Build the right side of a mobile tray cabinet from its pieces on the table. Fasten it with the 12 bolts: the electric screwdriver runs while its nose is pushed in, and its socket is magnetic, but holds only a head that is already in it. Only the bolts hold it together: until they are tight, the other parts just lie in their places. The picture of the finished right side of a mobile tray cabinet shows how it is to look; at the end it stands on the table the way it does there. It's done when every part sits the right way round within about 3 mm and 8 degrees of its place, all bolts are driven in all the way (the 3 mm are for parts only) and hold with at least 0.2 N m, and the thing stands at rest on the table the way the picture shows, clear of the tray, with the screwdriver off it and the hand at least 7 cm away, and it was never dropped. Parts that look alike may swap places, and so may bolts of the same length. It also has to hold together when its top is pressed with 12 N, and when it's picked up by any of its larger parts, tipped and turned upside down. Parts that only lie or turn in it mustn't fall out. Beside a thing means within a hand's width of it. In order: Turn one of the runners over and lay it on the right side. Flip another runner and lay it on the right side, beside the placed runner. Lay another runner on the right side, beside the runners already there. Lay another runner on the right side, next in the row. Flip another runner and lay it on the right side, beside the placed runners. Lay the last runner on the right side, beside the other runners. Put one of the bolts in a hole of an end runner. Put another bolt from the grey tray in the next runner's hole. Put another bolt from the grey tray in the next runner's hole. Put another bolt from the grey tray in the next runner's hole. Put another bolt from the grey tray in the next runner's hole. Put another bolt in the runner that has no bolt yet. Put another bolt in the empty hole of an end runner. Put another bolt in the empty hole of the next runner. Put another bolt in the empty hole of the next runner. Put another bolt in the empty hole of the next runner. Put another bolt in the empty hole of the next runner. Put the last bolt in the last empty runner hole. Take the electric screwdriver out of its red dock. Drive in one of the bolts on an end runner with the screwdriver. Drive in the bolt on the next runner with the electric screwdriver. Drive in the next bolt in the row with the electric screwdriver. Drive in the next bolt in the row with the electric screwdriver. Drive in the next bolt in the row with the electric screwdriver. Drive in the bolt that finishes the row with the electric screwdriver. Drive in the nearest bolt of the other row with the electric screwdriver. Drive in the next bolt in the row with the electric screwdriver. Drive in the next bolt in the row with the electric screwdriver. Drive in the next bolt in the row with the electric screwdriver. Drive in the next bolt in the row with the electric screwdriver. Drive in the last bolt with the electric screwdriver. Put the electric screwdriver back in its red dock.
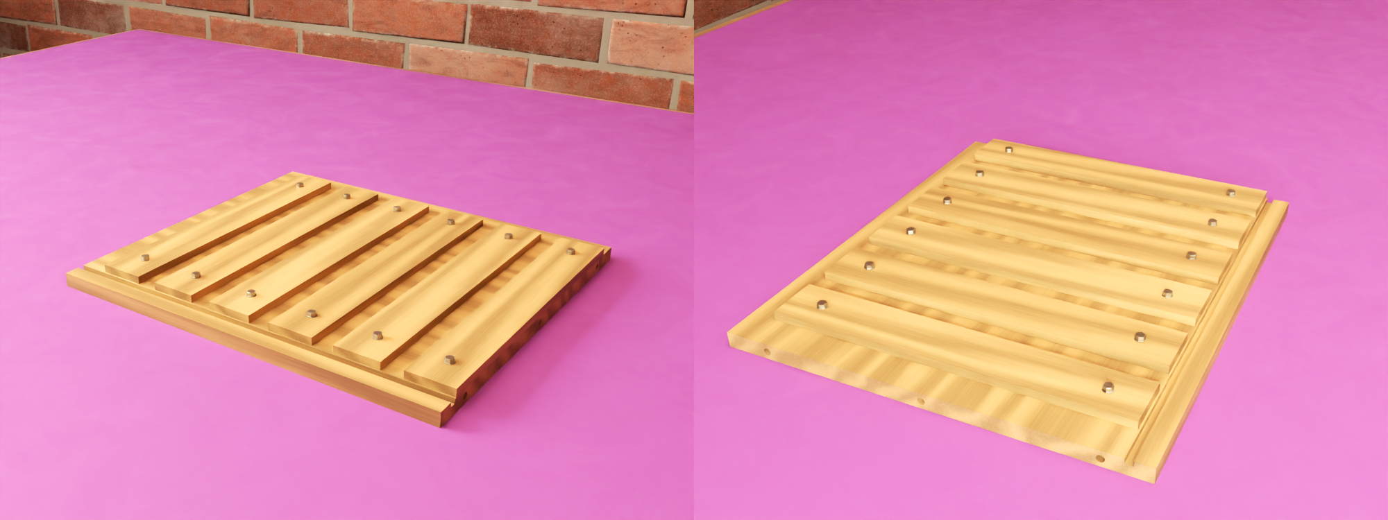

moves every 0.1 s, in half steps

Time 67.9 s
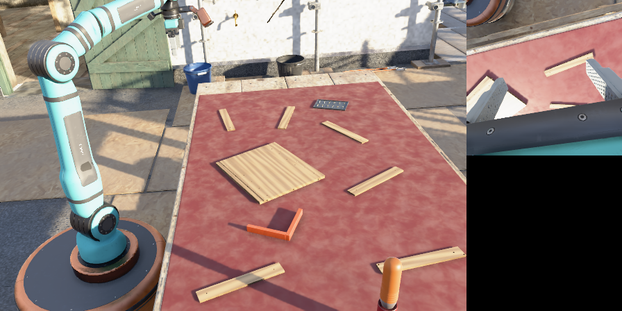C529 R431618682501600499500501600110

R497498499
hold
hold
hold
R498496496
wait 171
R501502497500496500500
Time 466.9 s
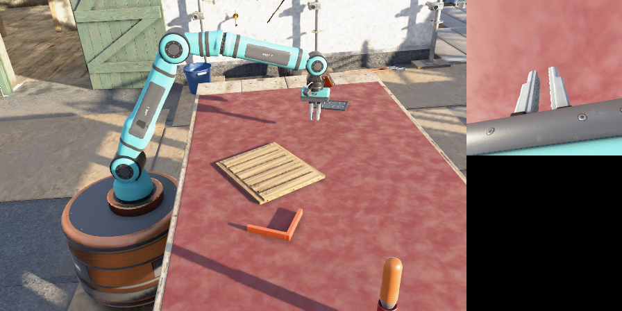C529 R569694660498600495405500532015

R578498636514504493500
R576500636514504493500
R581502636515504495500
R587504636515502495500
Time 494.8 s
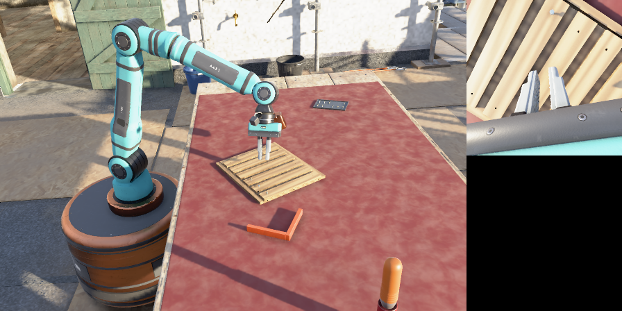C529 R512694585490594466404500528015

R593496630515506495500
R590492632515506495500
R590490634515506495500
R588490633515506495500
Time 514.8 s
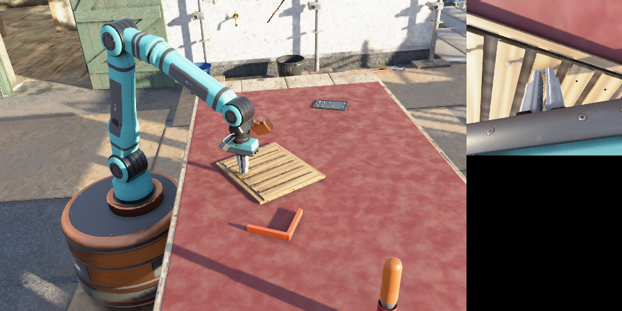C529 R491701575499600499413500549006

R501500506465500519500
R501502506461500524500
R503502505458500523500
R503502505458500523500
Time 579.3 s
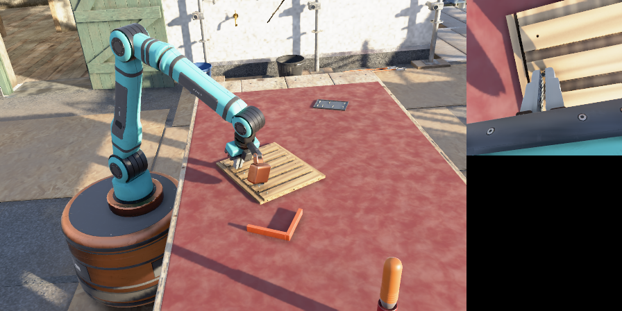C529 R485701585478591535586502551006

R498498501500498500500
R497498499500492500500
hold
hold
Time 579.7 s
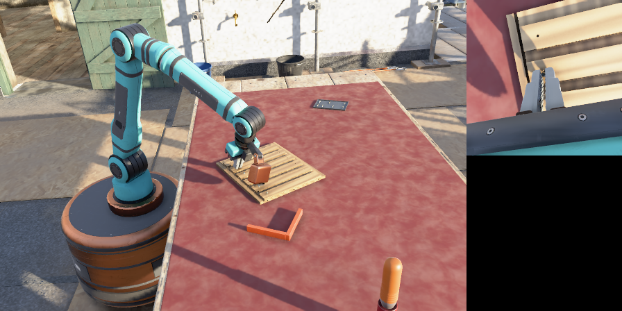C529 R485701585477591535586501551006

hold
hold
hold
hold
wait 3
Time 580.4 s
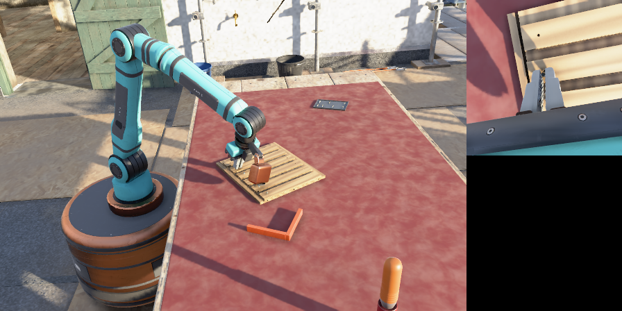C529 R485701585477591535585501552006

hold
hold
hold
hold
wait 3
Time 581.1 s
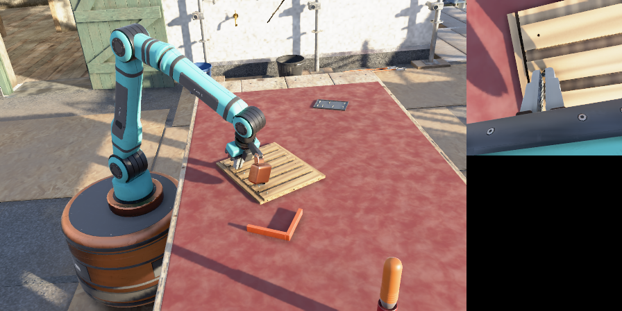C529 R485701585477591535585501552006

hold
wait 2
R498492501500502500500
R498488501500504500500
R498486501
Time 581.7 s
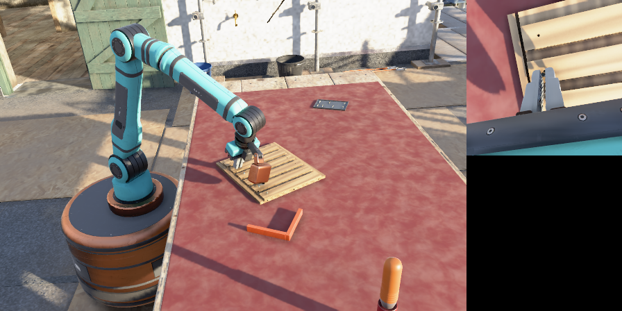C529 R485700585477591535586502551006

hold
hold
hold
R499496503
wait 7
R498494501496500497500
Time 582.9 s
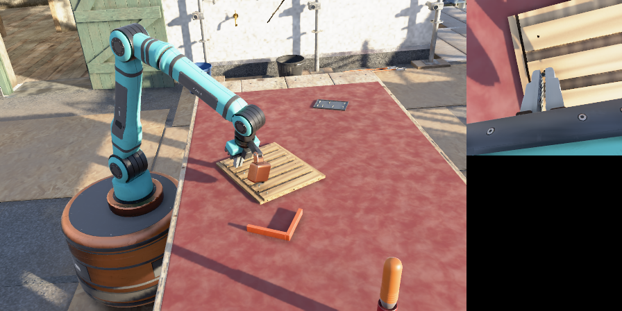C529 R485699585477591536586501551006

R498492501494500496500
R498490501484500490500
R500488500475500486500
R499490498465500479500
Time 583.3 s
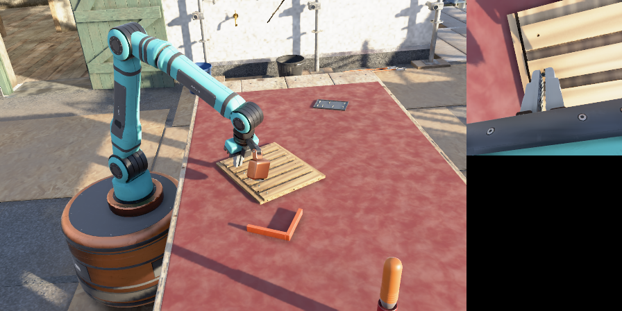C529 R485698585481593530586501551006

R501492497460500477500
R501496497456500475500
R503498496456500475500
R501498497463500478500
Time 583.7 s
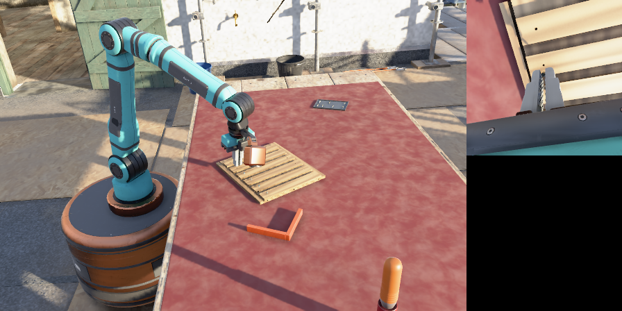C529 R486698584493599509586501551006

R500498500471500483500
R500498500481500489500
hold
R500498500494500496500
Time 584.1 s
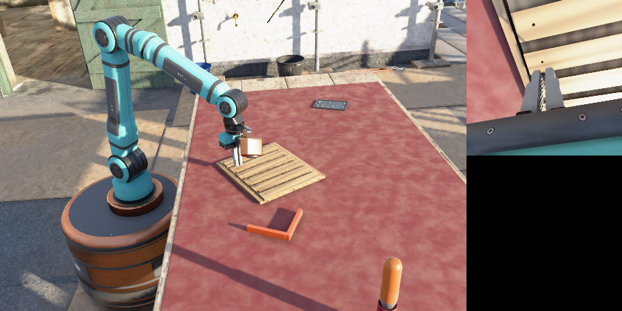C529 R486698584501600497586501551006

R498498501
hold
hold
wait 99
R501488502
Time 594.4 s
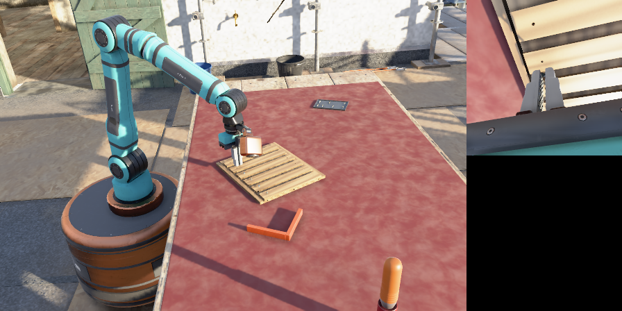C529 R486698584502600495586501551006

R504478504497500499500
R521468516494502496500
R541466529488502493500
R566472548479504488500
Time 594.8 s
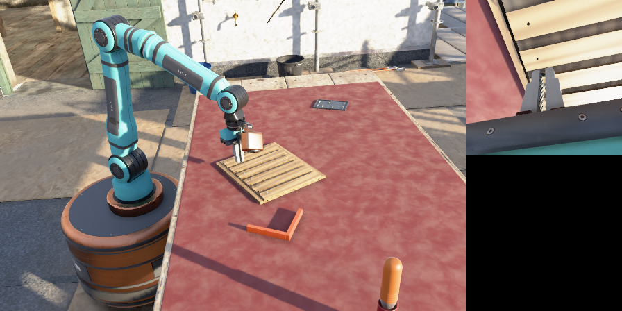C529 R489695585503600492586501550006

R586482562471504483500
R605490573466504481500
R617494579463504478500
R622494580463504478500
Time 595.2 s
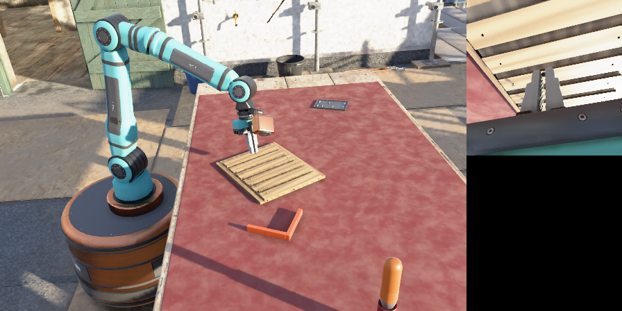C529 R503692595511596476588502548006

R623494582463506478500
R621496579463506478500
R620500577463504478500
R619504575463504480500
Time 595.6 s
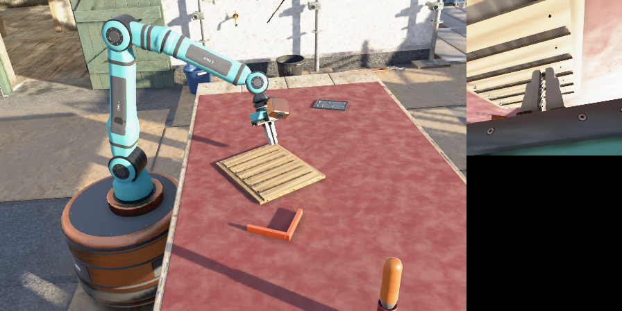C529 R523692607521588456589502545006

R619504575463504480500
R615510575462504481500
R610518575462504481500
R598532572465504484500
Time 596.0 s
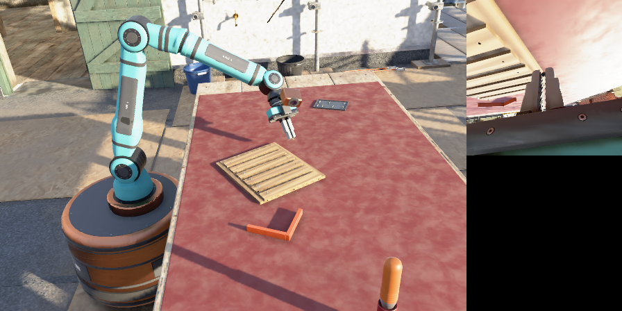C529 R541694619528575440590501543006

R586542567470504484500
R569548553477502489500
R549546536483502493500
R529538519491500495500
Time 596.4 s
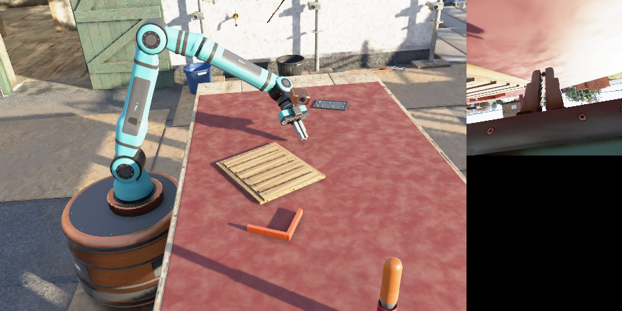C529 R552700628531564430591501541006

R514524506
R504514500
R501506497
hold
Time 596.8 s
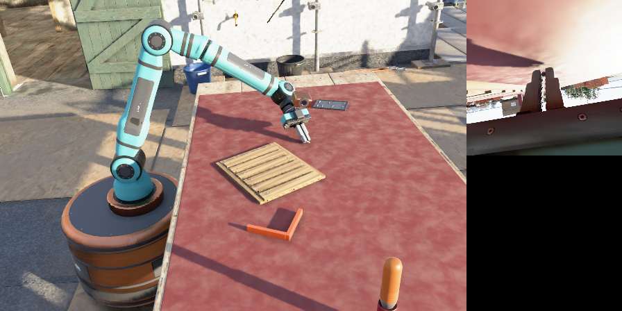C529 R555704630532562428591501541006

hold
hold
hold
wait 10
R498498501500500500507
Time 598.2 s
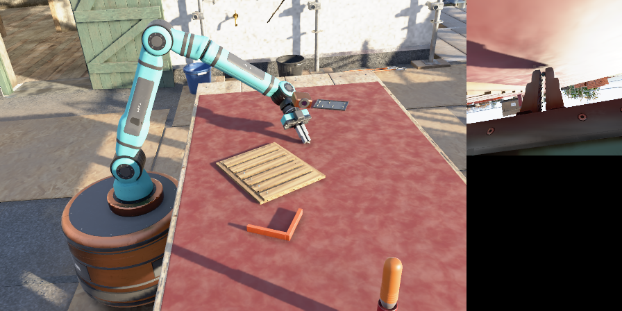C529 R555705629532562428591501541006

hold
R498498501500500500515
R497498499500500500504
R497496499500500500491
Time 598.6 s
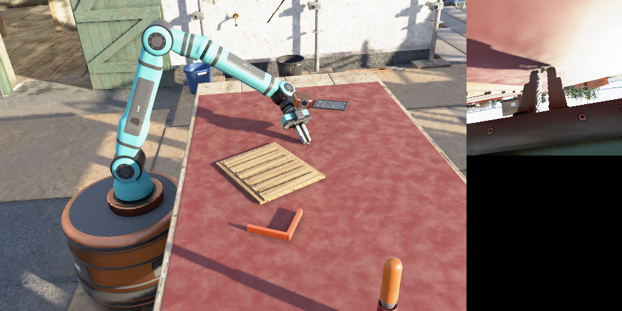C529 R555705629532562428591501541010

R499494498
R499488498
R499472498
R499460498
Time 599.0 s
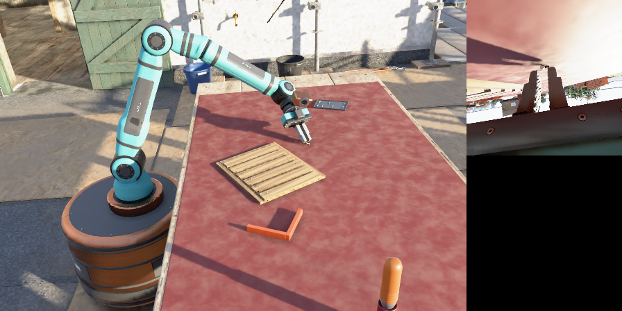C529 R555703629532562428591501541012

R499456498
R499462498
R499474498
hold
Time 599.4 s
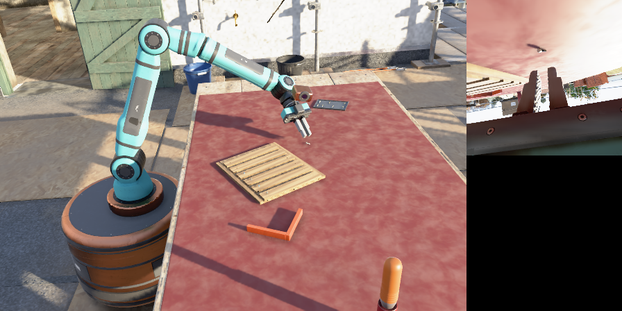C529 R555698629532562428591501541012

hold
R500496500
hold
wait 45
R497498499503500501500
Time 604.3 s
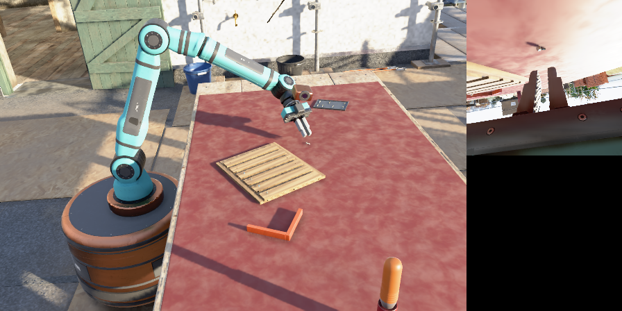C529 R555697629532562428591501541012

R500498500507500501500
R499500498516500505500
R500502496525500510504
R499502494534500515500
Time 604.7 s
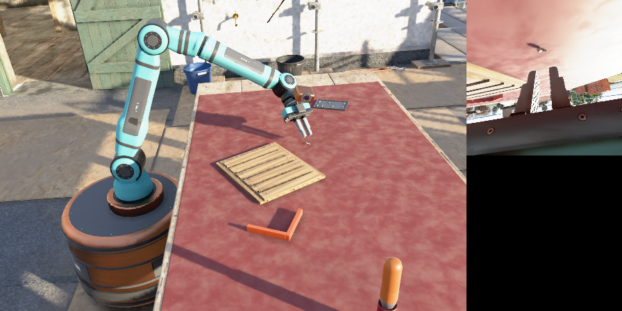C529 R555698629530567432591500541016

R500502496540500518497
R501504497543500519500
R503502496545500518500
R503502496545500518500
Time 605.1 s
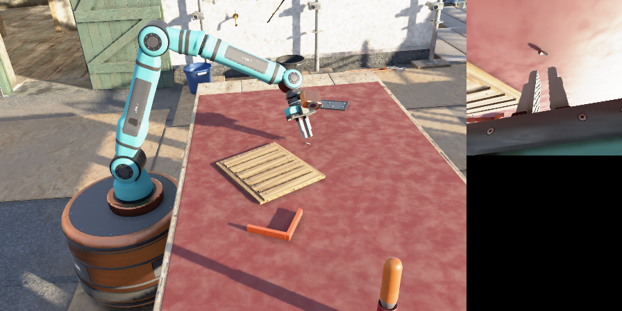C529 R556699627521584451591501541013

R502500495545500518500
R501500497543500519500
R499498498542500517500
R500498500534500515500
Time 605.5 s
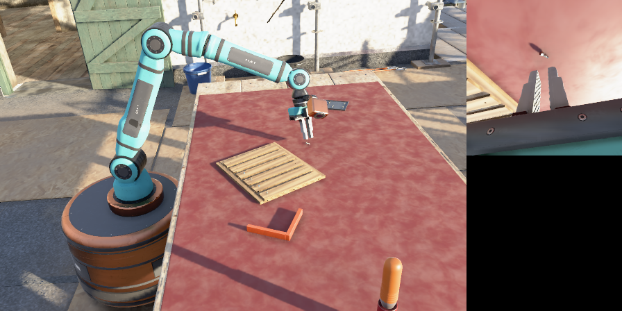C529 R556699627512595471591501541013

R500498500525500510500
R500498500516500505500
hold
hold
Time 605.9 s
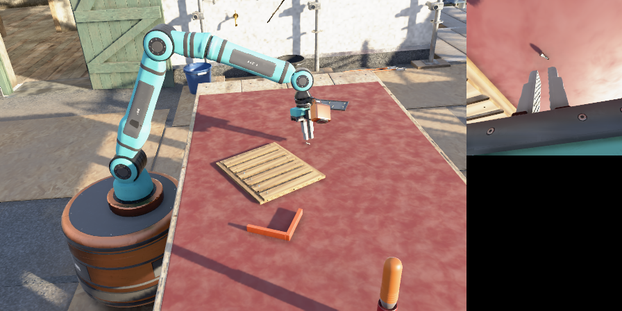C529 R556700626508598480591501541013

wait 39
R498496501500498500500
R498496501497494499500
R499498503495486498500
R497500504491476495500
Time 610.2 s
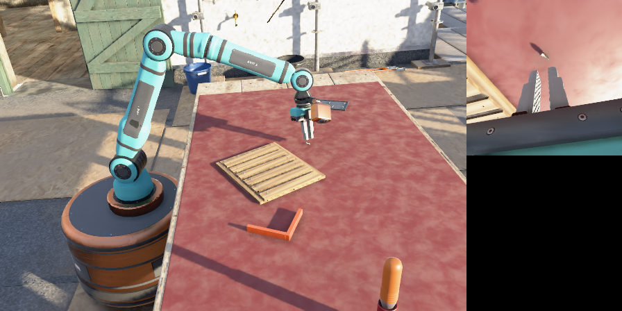C529 R556699626509598480591501542013

R498500505488466493500
R498502505487458491500
R501500506486454489500
R501502506485454487500
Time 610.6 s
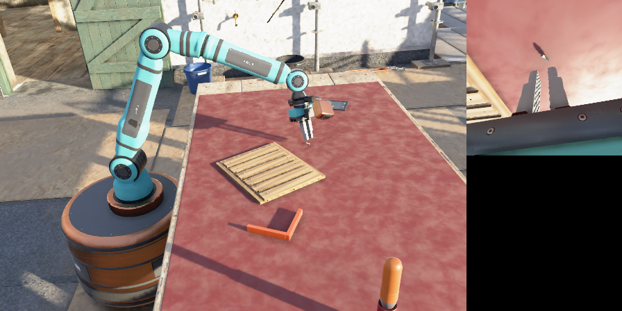C529 R556700627516596476582501558013

R502500508484454486500
R500500509486456485500
R500500509485458483503
R499502507482466478500
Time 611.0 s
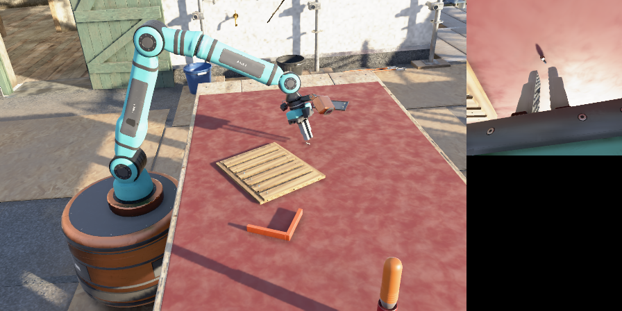C529 R557701628530592474563501578016

R498500505480474472496
R497502504476486465500
R497504504474492461500
R496504506474498461500
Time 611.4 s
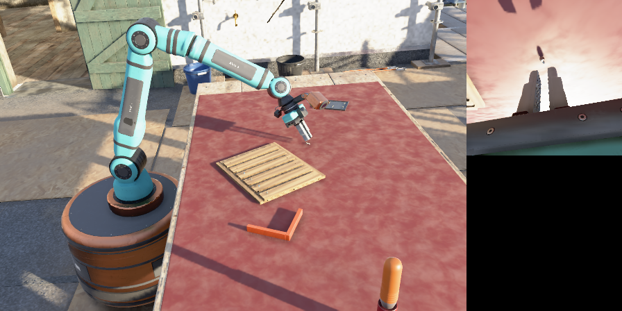C529 R556701629548582468554502584012

R495506507477498462500
R496506506479498466500
R496508506482498469500
R498510505487498478500
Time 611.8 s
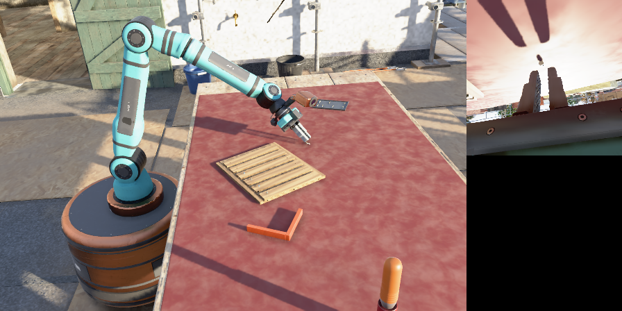C529 R556703630562567460553501585012

R497512504
R498510501
R497506499
R499504498
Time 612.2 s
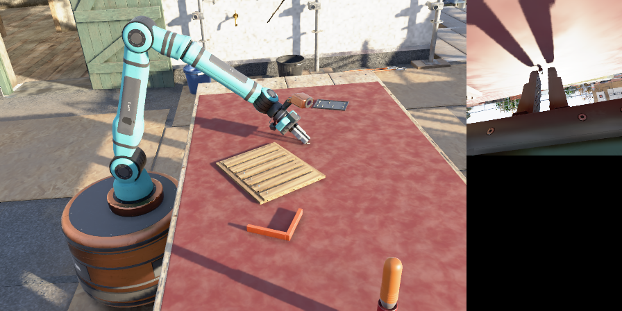C529 R556704630566562458553501585012

R499502498
hold
hold
hold
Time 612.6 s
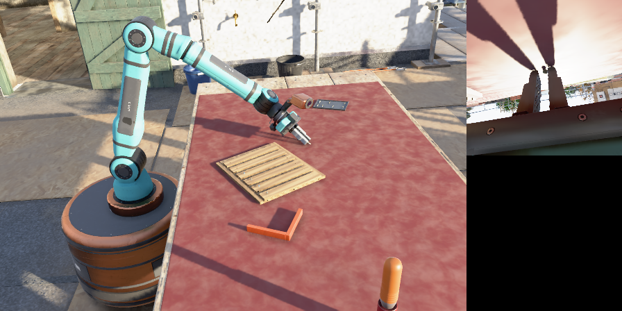C529 R556705630566562458553501585012

R497500499500500500488
hold
hold
hold
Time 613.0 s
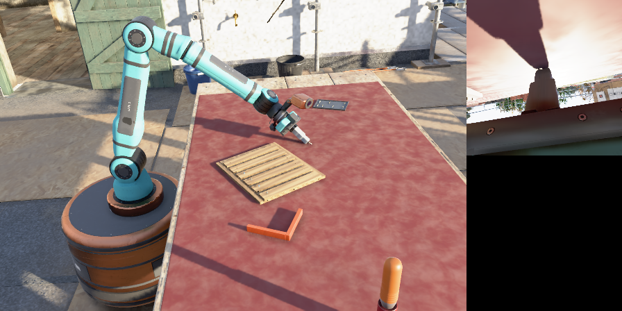C529 R556705630566562458553501585000

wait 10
R500500500500500500514
R500500500500500500509
hold
hold
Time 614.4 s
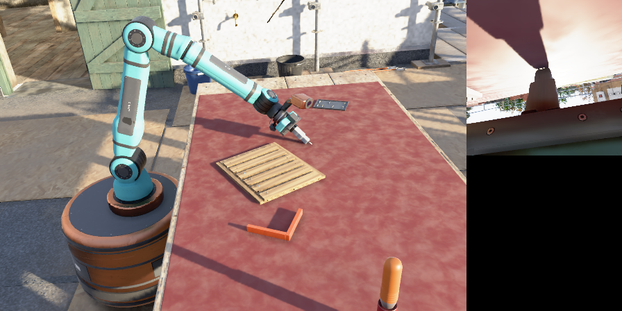C529 R556705630566562458553501585000

hold
hold
R500500500500500500503
hold
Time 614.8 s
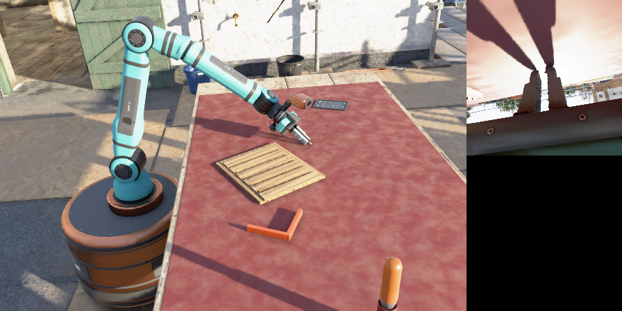C529 R556705630566562458553501585010

hold
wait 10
R500498500501500502500
R501496502503500505504
R502492499508502512500
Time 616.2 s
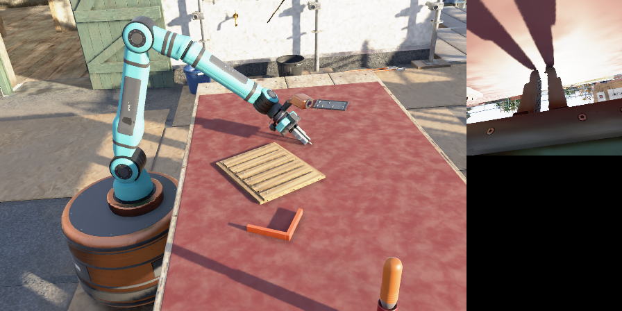C529 R556705630566563458553501585012

R504488498512502519500
R504484496517502525500
R504484498522500531500
R504484500524500535500
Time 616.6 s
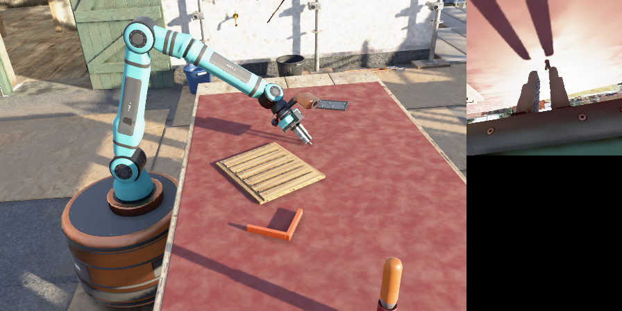C529 R557704629557573462554502584014

R504488503526498539500
R503488501526498539503
R503490501528498540500
R503488501528500540496
